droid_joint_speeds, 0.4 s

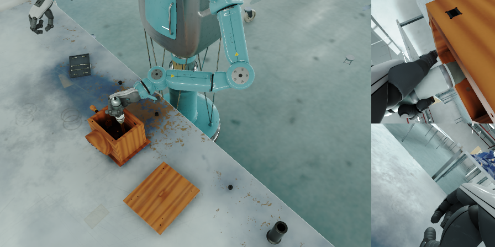R joints 37 55 -31 120 40 -68 34, 514 -269 241, 18 4 -98, 97 18 18, 3, tips 18 34 107, 18 60 108, 6 43 74. L joints 27 48 -51 113 -24 -42 3, 551 244 177, 81 45 -37, -50 86 -6, 0, tips 64 -96 78, 20 -29 74, 4 -29 61. Torso joints 345. Base. Camera 800 882 1042, -40 -43 -80, -74 67 1

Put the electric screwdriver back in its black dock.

[0.00, 0.00, 0.00, 0.00, 0.00, 0.00, 0.00, 0.97, 0.000, 0.000, 0.000, 0.000, 0.000, 0.000, 0.000, 0.000, 0.000, 0.00, 0.00, 0.00, 0.00, 0.00, 0.00, 0.00, 1.00, 0.000, 0.000, 0.000, 0.000, 0.000, 0.000, 0.000, 0.000, 0.000, 0.000, 0.000, 0.000, 0.000]
